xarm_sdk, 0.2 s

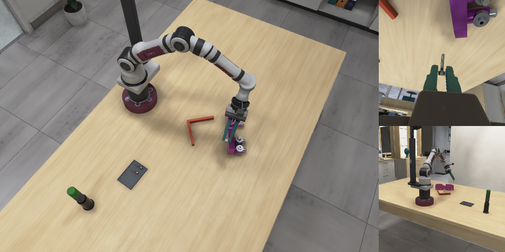R 496 -54 151, 6 -59 -81, 97 21 -8, 13. Camera 629 -577 1158, -25 43 -87, 86 51 0
arm.set_servo_cartesian([495.9, -53.7, 151.0, -174.0, 35.8, 105.8])
arm.set_gripper_position(143)

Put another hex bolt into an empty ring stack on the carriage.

arm.set_servo_cartesian([531.3, -17.3, 153.5, -178.1, 47.1, 109.1])
arm.set_gripper_position(5)
